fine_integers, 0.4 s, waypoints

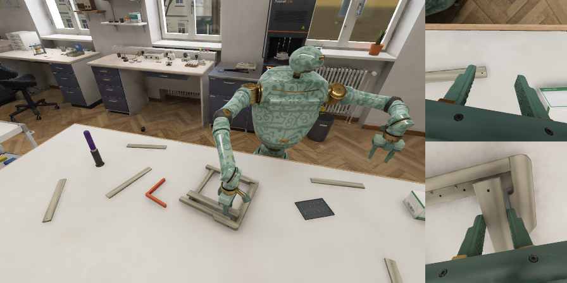R 635 -384 53, 0 0 -100, 88 -47 0, 33. L 411 390 152, 1 0 -100, 48 88 0, 58. Base. Camera 1197 -457 823, -81 1 -58, 0 100 0
63525,-38406,5281,-26950,-16087,-32,3267,41118,39041,15222,7753,30382,9,5756,0,0,0

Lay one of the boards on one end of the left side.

63637,-38319,4268,-26856,-16027,-256,2282,41178,38948,15217,7745,30367,-59,5756,4,-14,4
